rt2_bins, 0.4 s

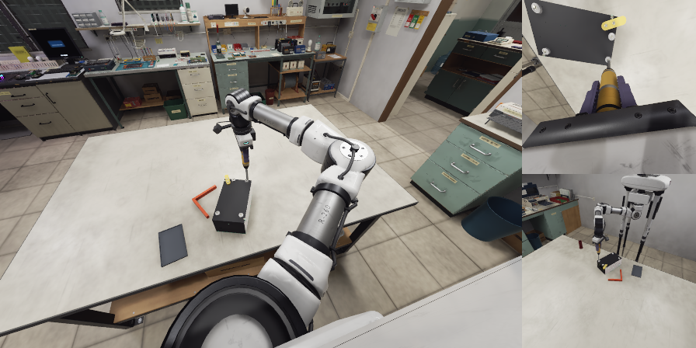R 782 -122 250, 1 -3 -100, 100 0 1, 30. Base. Head -17 47. Camera 245 -24 718, 66 -20 -73, -29 -96 0

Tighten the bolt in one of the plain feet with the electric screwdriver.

0 128 128 128 128 128 128 253 128 128 128 128 128
